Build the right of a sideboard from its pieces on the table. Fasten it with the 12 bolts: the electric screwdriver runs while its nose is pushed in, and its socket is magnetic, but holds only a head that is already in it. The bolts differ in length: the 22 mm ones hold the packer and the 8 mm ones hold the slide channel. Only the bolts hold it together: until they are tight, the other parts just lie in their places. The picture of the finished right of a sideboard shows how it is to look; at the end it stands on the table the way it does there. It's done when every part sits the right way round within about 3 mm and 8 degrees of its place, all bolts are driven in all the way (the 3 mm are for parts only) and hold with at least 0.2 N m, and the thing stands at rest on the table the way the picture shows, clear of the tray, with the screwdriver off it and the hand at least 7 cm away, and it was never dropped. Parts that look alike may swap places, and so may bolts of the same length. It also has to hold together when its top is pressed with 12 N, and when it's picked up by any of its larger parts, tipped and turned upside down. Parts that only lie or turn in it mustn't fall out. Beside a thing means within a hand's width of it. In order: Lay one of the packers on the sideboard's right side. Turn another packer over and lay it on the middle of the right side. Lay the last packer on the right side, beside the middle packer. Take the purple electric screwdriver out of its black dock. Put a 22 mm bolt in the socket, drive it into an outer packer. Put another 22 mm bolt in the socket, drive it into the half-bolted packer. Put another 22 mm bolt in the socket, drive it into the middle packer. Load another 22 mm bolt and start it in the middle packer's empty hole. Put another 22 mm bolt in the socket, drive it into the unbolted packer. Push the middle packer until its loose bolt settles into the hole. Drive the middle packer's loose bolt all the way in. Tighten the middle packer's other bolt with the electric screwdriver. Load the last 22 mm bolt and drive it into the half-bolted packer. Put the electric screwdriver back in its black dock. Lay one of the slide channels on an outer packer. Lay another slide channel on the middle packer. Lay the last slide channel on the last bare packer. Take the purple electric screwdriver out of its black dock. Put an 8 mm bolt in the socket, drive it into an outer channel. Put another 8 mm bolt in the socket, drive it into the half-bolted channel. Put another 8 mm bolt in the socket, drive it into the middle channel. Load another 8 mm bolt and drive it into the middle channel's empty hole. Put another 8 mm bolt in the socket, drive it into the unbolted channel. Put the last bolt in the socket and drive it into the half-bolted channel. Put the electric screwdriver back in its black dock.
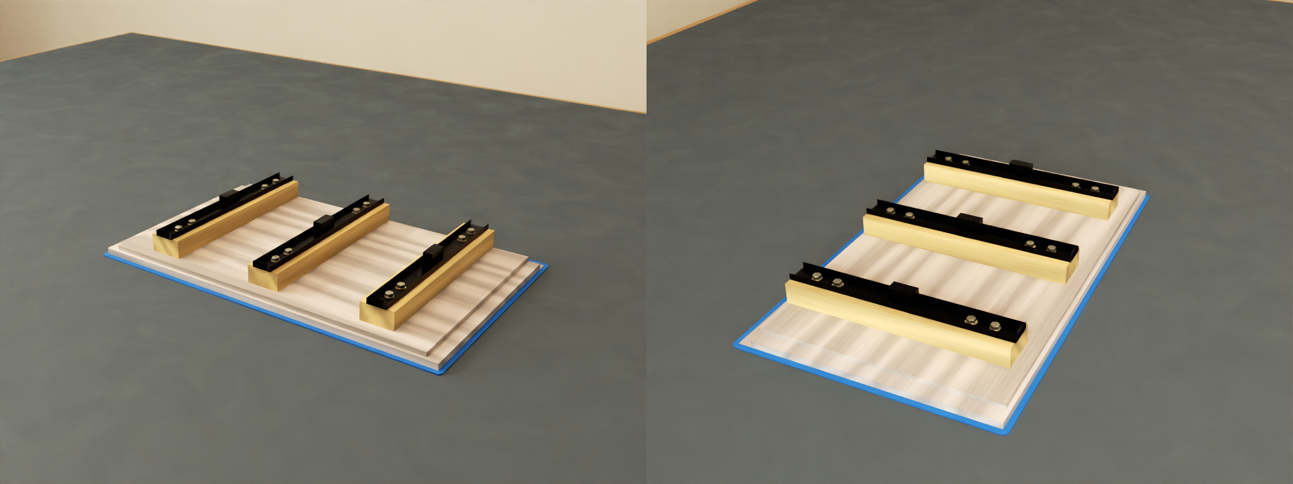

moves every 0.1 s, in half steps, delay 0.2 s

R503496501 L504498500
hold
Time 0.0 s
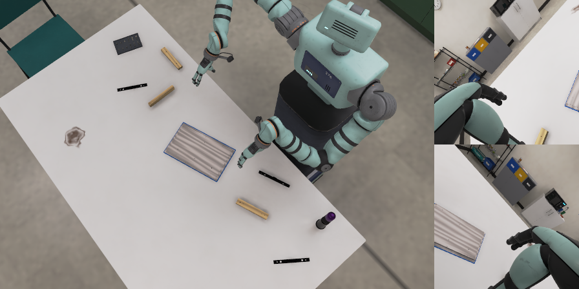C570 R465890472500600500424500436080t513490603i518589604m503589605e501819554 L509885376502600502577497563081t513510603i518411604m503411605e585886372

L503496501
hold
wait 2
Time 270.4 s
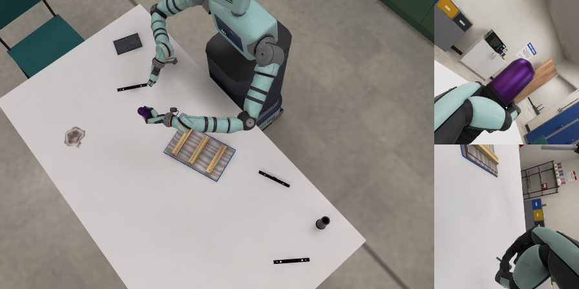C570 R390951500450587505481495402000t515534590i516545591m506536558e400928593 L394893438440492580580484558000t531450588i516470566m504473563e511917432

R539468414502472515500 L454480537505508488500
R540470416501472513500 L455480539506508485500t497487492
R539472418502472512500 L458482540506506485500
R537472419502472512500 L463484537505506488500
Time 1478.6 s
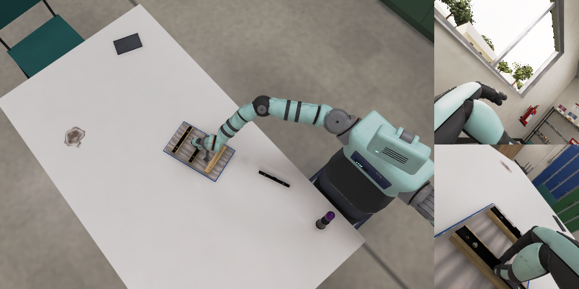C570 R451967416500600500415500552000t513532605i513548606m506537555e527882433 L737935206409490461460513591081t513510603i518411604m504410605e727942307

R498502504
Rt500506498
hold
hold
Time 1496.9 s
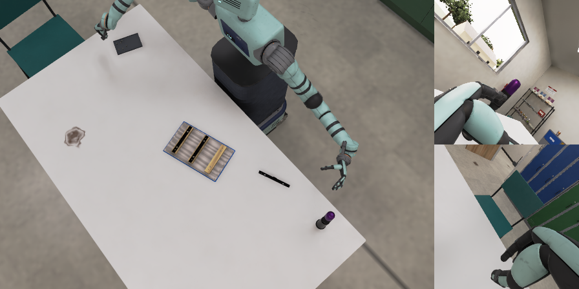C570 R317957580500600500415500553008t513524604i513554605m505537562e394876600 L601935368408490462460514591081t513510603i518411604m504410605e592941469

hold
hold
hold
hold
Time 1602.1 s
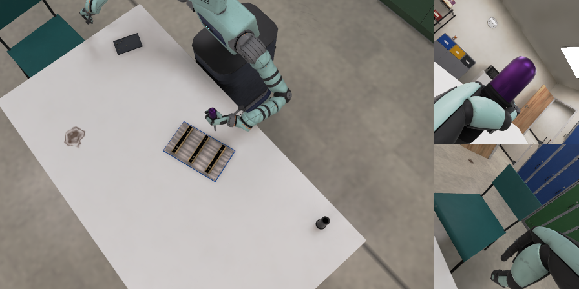C570 R293961607500600500415501552012t512522605i512558606m505537562e372895637 L463919444426487566565514575000t530449588i516471567m505474564e558957483

Rt500473497i501524496
hold
hold
hold
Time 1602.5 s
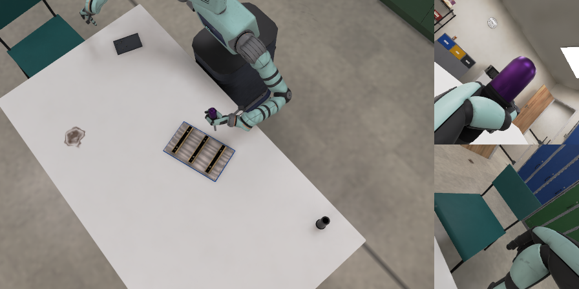C570 R293961607500600500415501552055t512492604i513584605m505537562e372895637 L463919444426487566565514575000t530449588i516471567m505474564e558957483

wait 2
Rt500503501i500496500
Rt501508501i500491494
Rt500511497i500490491
Rt500512491i500492488
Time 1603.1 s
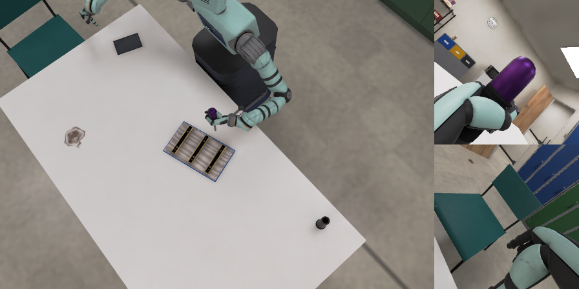C570 R293961607500600500415501552053t513493604i513580606m505537562e372895637 L463919444426487566565514575000t530449588i516471567m505474564e558957483

Rt500511487i500492489
Rt501510489i501490494
Rt501511494i501490497
Rt500511497i501491499
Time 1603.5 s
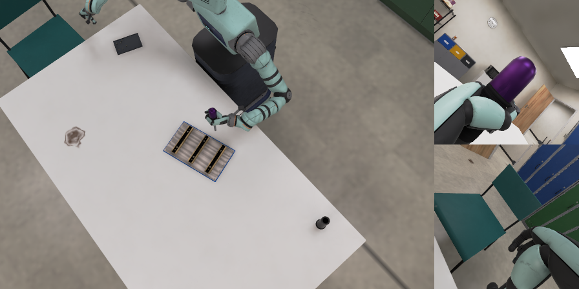C570 R293961607500600500415500552031t513508593i513567592m505537562e372895637 L463919444426487566565514575000t530449588i516471567m505474564e558957483

Rt500510499i501488500
Rt501510499i502489500
Rt501507500i501495500
Rt501505500i501496500
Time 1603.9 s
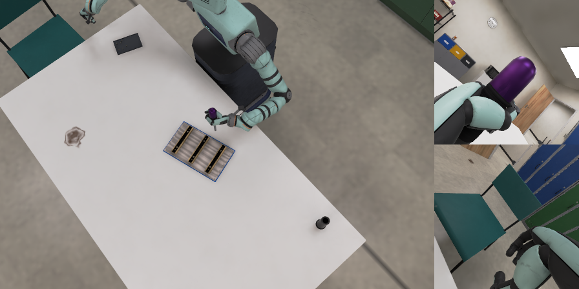C570 R293961607500600500415501552014t513519591i514556592m505537562e372895637 L463919444426487566565514575000t530449588i516471567m505474564e558957483

Rt501506500i500498500
Rt499498499i500495498
Rt500505497i501490495m500500498
Rt501511493i503485491m500500497
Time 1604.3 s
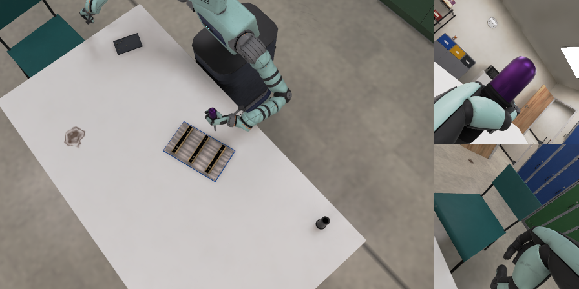C570 R293961607500600500415501552004t515527591i515550591m505537562e372895637 L463919444426487566565514575000t530449588i516471567m505474564e558957483

Rt502514493i503487492
Rt500495503i499508505m500500499
Rt499497503m500500502
Ri498508504
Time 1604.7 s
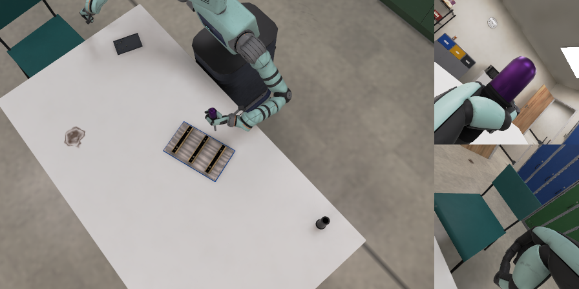C570 R293961607500600500415501552000t515532587i517542588m505537560e372895637 L463919444426487566565514575000t530449588i516471567m505474564e558957483

Rt500500501i499504501 Lm500490478
Rm500500501
hold
hold
hold
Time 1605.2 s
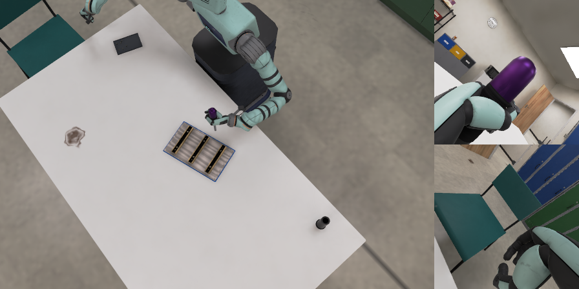C570 R293961607500600500415501552001t515529590i515550592m505537562e372895637 L463919444426487566565514575000t530449588i516471567m505474564e558957483

hold
R512498493500494500500
R529500482501484502500
R549504470499472503500
R568510457499460503500
R575510450499456503500
